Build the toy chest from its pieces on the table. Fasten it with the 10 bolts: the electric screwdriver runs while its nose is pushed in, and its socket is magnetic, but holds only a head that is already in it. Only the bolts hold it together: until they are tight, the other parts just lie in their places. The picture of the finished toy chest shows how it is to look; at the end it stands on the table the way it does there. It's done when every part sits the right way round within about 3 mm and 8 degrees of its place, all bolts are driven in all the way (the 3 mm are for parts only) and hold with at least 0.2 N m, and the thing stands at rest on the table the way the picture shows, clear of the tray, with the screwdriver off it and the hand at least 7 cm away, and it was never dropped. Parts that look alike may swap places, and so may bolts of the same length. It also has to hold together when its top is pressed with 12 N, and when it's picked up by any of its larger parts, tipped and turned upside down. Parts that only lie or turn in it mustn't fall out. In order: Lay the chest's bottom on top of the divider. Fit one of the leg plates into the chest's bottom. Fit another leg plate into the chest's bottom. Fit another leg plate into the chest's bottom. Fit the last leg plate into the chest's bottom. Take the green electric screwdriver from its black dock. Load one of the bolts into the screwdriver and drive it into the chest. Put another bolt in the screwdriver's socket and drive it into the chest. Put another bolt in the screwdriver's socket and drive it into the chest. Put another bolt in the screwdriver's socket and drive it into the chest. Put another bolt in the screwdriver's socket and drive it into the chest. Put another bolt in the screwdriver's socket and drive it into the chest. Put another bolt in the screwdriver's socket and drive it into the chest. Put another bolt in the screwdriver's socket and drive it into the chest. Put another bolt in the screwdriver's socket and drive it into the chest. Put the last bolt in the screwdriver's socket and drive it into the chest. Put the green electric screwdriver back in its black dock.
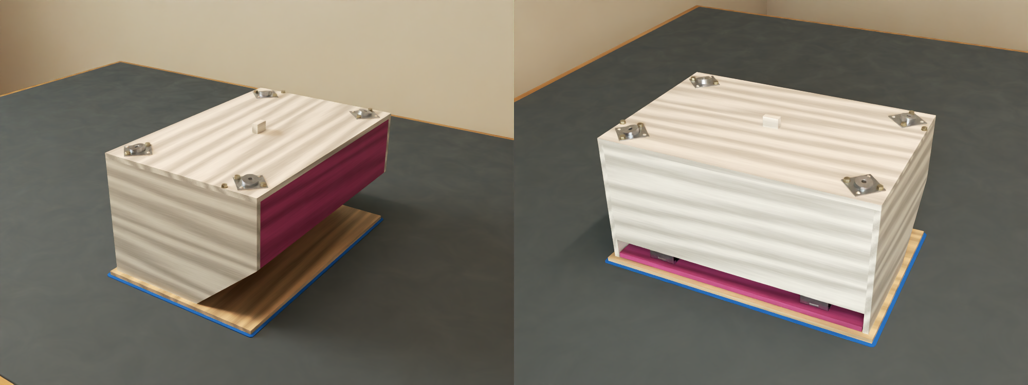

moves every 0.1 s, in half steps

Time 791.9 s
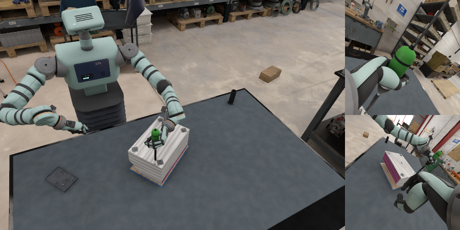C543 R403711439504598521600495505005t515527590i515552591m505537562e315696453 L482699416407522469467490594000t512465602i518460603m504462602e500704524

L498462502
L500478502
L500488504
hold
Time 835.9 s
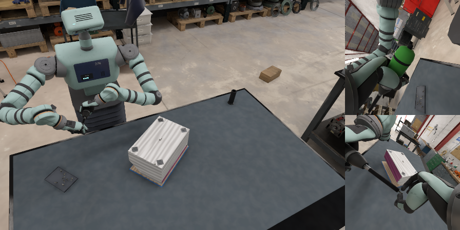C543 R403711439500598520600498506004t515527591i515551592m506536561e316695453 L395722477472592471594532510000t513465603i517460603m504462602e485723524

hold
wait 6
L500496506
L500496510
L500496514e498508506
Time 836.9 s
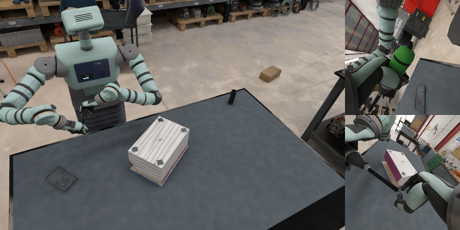C543 R403711439500598520600498506004t515527591i515551592m506536562e316695453 L395722478472592471594532510000t513465603i517460603m504462602e485723525

L500496518
L505494524504498502500
L515492528508494502500
L529488527514490506500
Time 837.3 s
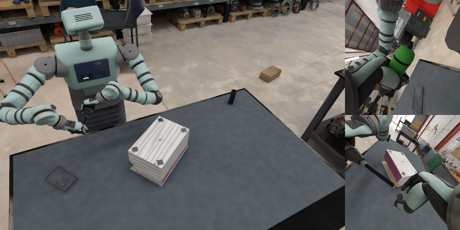C543 R402711439500598520600498506004t515527591i515551592m506536562e316695453 L397721482472592473594532513000t513465603i517460603m504462602e487724527

L543484525520484510500
L560478519526478513500
L574474516530474519500
L580472514533472523500e549496567
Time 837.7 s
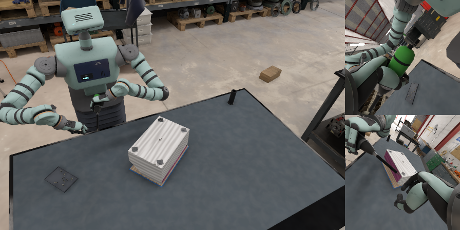C543 R403711439500598520600498506004t515527591i515551592m506536562e316695453 L409718487465593486586538534000t513465603i517460603m504462602e497722536

L582472514533472525500
L582472514529472527500
L580472514527470531500
L580472514523470534500
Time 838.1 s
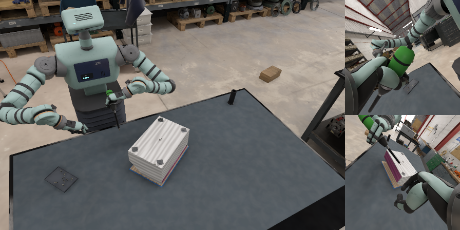C543 R403711439500598520600498506004t515527591i515551592m506536562e316695453 L426712489447585496567544560000t513465603i517460603m504462602e507721554

L580474514521470536500e516510588
L580474514521470536500
L580474514521470536500
L580474514523470534500
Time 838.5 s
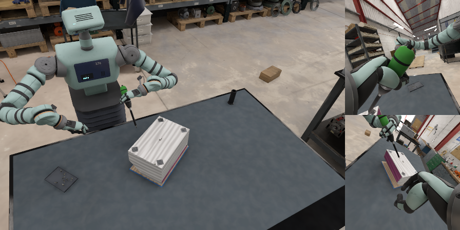C543 R403711439500598520600498506004t515527591i515551592m506536562e316695453 L444706492427568494538547579000t513465603i517460603m504462602e510722573

L582474516525472533500
R498498502 L582474516525472531500
L580474514527472531500
L580474516529472531500
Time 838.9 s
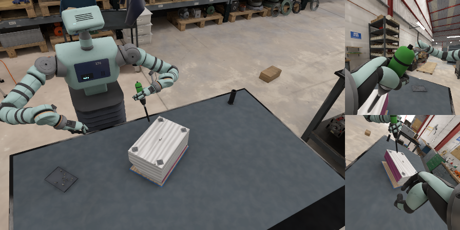C543 R403711439500598520600498506004t515527591i515551592m506536562e316695453 L460701494416553489512538592000t512465603i517460603m504462602e511718589

L578474516531472531500
L576476516529472529500e501470546
L576480516527472529500
L570490516527476527500
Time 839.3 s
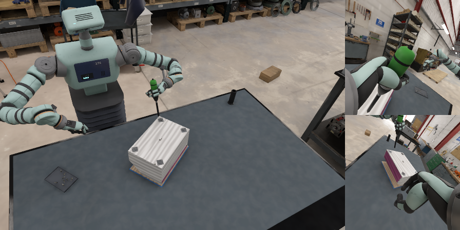C543 R403711439500598520600498506004t515527591i515551592m506536562e316695453 L479696498408533479482514597000t512465603i517460603m504462602e511711600

L564502515525478525500
L552512509518480520500
L538520507514486514500
L522522504510492508500
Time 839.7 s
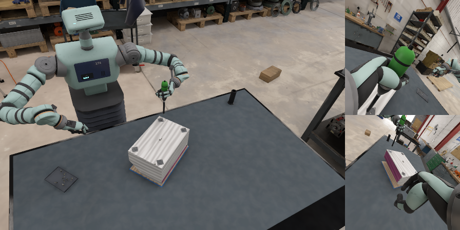C543 R403711439500598520600499506004t515527591i515551592m506536562e316695453 L491698500407521470469495595000t512465603i517460603m504462602e510708606

L510520502506494504500
L502514502
L498508502
hold
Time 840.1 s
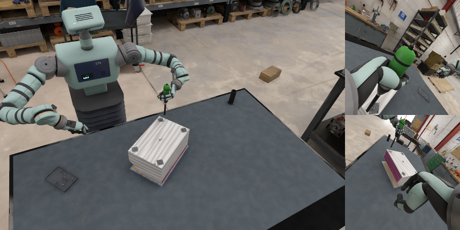C543 R403711439500598520600499506004t515527591i515551592m506536562e316695453 L493703500407520468466492594000t512465603i517460603m504462602e509709607

L498498500
hold
hold
hold
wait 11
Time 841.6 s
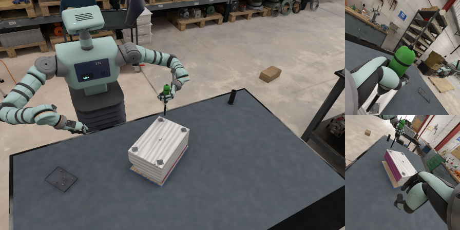C543 R403711439500598520600499506004t515527591i515551592m506536562e316695453 L493703499407520468466492594000t512465603i517460603m504462602e509709607

hold
hold
hold
hold
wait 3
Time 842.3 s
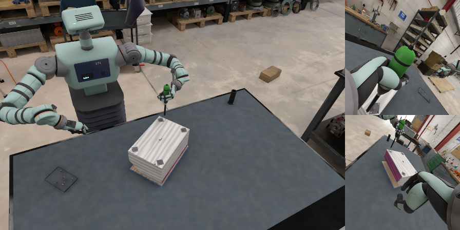C543 R403711439500598520600499506004t515527591i515551592m506536562e316695453 L493703499407520468466492594000t512465603i517460603m504462602e509709607

hold
hold
hold
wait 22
L496496500500500498500
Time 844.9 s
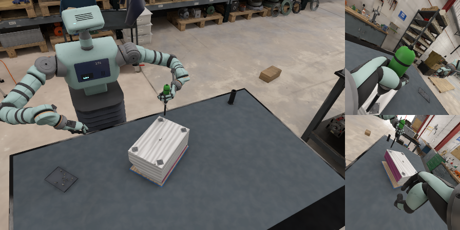C543 R403711439500598520600499506004t515527591i515551592m506536562e316695453 L493703499407520468466492594000t512465603i517460603m504462602e509709607

L496498498500500496500
L494502496498500494500
L494502496498500494500
L494502496
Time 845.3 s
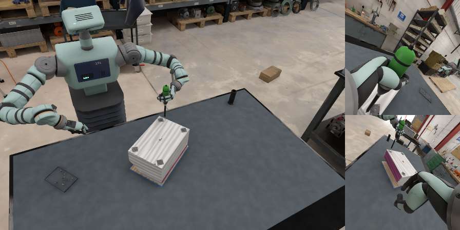C543 R403711439500598520600499506004t515527591i515551592m506536562e316695453 L492704498408522468466494594000t512465603i517460603m504462602e509710606

L496500500
L498498502
hold
hold
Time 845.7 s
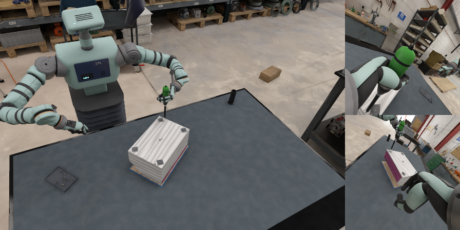C543 R403711439500598520600499506004t515527591i515551592m506536562e316695453 L492705498408522468466494594000t512465603i517460603m504462602e509710606

hold
hold
hold
hold
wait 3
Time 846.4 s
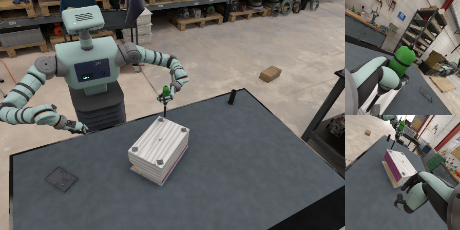C543 R403711439500598520600499506004t515527591i515551592m506536562e316695453 L492705498408523468466494594000t512465603i517460603m504462602e509710606

hold
hold
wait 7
L496498502
hold
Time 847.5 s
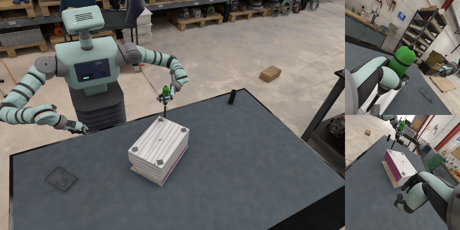C543 R403711439500598520600499506004t515527591i515551592m506536562e316695453 L492705498408523468466494594000t512465603i517460603m504462602e509710606

L498498502
L498500502
L498500500
L498498500
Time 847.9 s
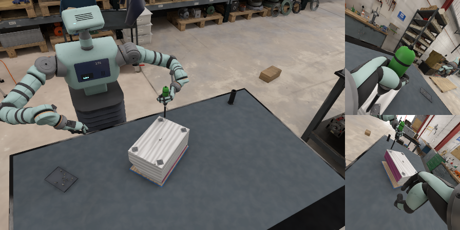C543 R403711439500598520600499506004t515527591i515551592m506536562e316695453 L492706498408522468466494594000t512465603i517460603m504462602e509711606

hold
L498500502
L498502502
L498502502
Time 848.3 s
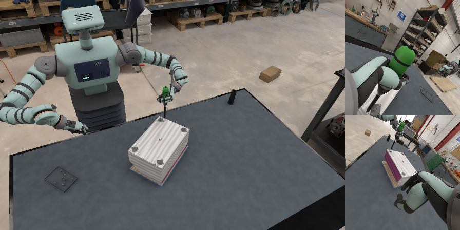C543 R403711439500598520600499506004t515527591i515551592m506536562e316695453 L492706498408523468466494594000t512465603i517460603m504462602e509711606

L498504502
hold
hold
hold
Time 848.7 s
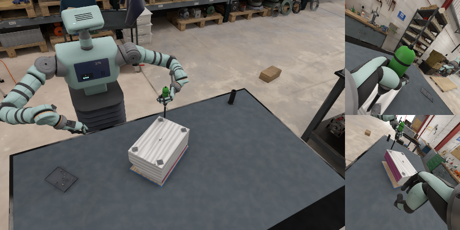C543 R403711439500598520600498506004t515527591i515551592m506536562e316695453 L492706498408523468466494594000t513465603i517460603m504462602e509711606

hold
hold
hold
hold
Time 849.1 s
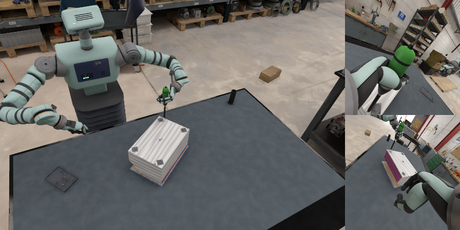C543 R403711439500598520600498506004t515527591i515551592m506536562e316695453 L492706498408524468466494594000t513465603i517460603m504462602e509711606

hold
L498496502
L498492502
L498490502
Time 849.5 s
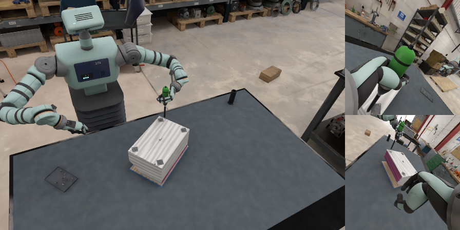C543 R403711439500598520600499506004t515527591i515551592m506536562e316695453 L492706498408524468466494594000t513465603i517460603m504462602e509710606

L498490502
L498492502
hold
hold
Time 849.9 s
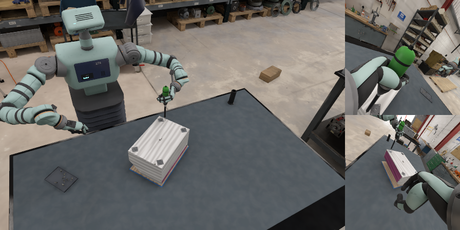C543 R403711439500598520600499506004t515527591i515551592m506536562e316695453 L492705498408523468466494594000t512465603i517460603m504462602e509710606

hold
hold
hold
hold
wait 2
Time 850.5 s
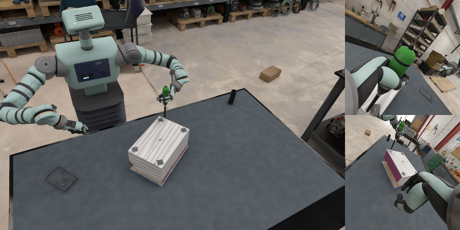C543 R403711439500598520600499506004t515527591i515551592m506536562e316695453 L492705498408523468466494594000t512465603i517460603m504462602e509710606

hold
hold
hold
hold
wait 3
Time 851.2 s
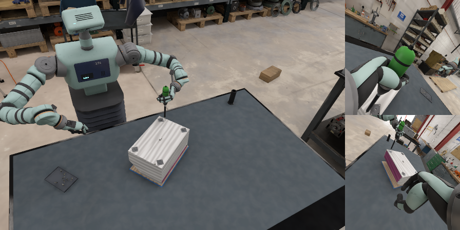C543 R403711439500598520600499506004t515527591i515551592m506536562e316695453 L492705498408523468466494594000t512465603i517460603m504462602e509710606

hold
hold
hold
hold
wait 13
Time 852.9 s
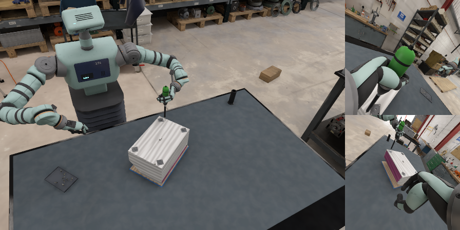C543 R403711439500598520600499506004t515527591i515551592m506536562e316695453 L492705498408523468466494594000t512465603i517460603m504462602e509710606

hold
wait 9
Lt507482492
hold
L498496500
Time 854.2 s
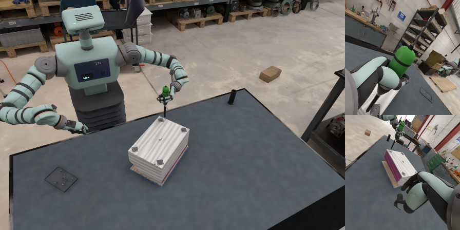C543 R403711439500598520600499506004t515527591i515551592m506536562e316695453 L492705498408523468466494594000t512465602i517460603m504462602e509710606

L498498500
hold
L498498502
L498498502
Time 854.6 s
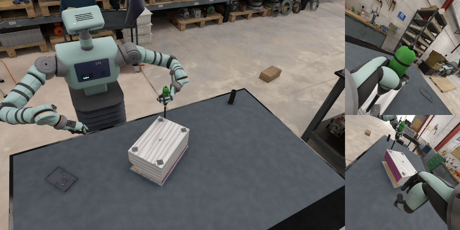C543 R403711439500598520600499506004t515527591i515551592m506536562e316695453 L492706498408522468466494594000t512465602i517460604m504462602e509711606

hold
hold
L498496502
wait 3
L496496504
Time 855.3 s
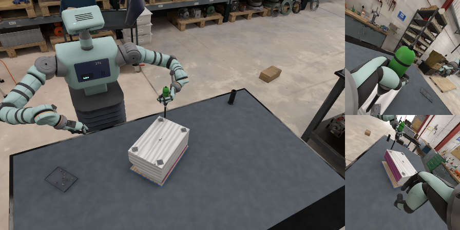C543 R403711439500598520600499506004t515527591i515551592m506536562e316695453 L492706498408523468466494594000t512465602i517460604m504462602e509711606

hold
L496496502
L496496500
hold
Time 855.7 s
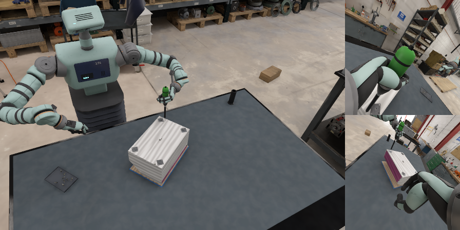C543 R403711439500598520600499506004t515527591i515551592m506536562e316695453 L492706498408523468466494594000t512465602i517460604m504462602e509711606

L498496500
hold
L498496500
hold
L500498502
Lt507483493
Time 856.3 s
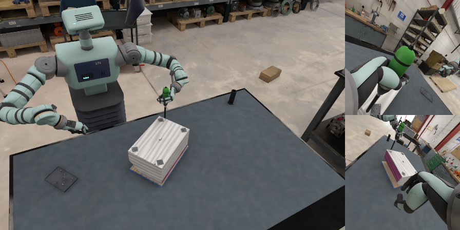C543 R403711439500598520600499506004t515527591i515551592m506536562e316695453 L493706498408523468466494594000t512465602i517460604m504462602e509711606

L498498504
L496498504
hold
hold
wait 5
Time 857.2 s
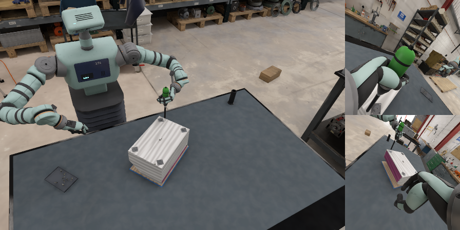C543 R403711439500598520600499506004t515527591i515551592m506536562e316695453 L492707498408523468466494594000t512465603i517460604m504462602e509711606

L498498500
hold
L496498502
L496498502
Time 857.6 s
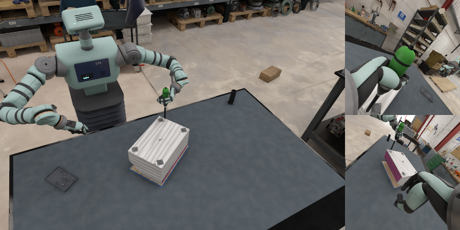C543 R403711439500598520600499506004t515527591i515551592m506536562e316695453 L492707498408523468466494594000t512465603i517460604m504462602e509712606

L496498502
L498498502
L498498502
L498498502
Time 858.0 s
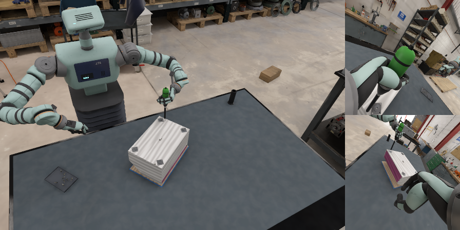C543 R403711439500598520600499506004t515527591i515551592m506536562e316695453 L492708498408523468466494594000t513465603i517460604m504462602e508712606

L498500502
hold
L498502500
hold
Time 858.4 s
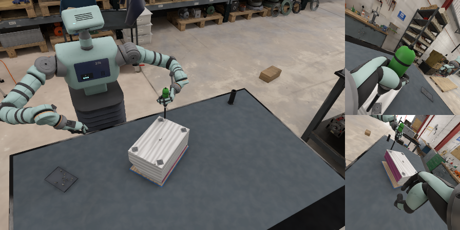C543 R403711439500598520600499506004t515527591i515551592m506536562e316695453 L492708498408523468466494594000t513465603i517460604m504462602e508712606

hold
hold
hold
hold
hold
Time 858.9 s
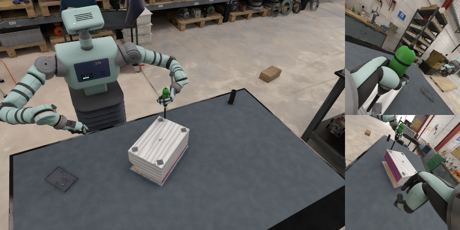C543 R403711439500598520600499506004t515527591i515551592m506536562e316695453 L492708498408523468466494594000t513465603i517460604m504462602e509712606

hold
L496502502
hold
hold
